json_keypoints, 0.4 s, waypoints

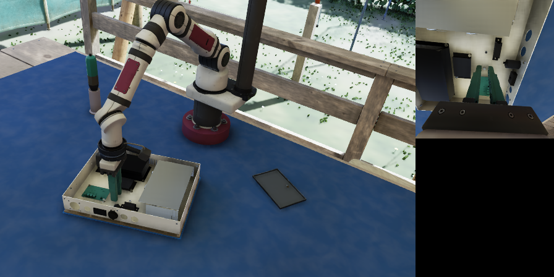R 448 -2 32, -1 0 -100, 93 37 -1, 15. Camera 969 546 768, -71 -39 -58, -54 84 9
{"arm": {"points": [448.5, -1.8, 151.9, 431.4, -8.3, 32.0, 464.1, 4.6, 31.8]}}

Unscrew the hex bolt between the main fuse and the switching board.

{"arm": {"points": [448.5, -2.4, 143.9, 431.4, -8.9, 24.0, 464.1, 4.0, 23.8]}}
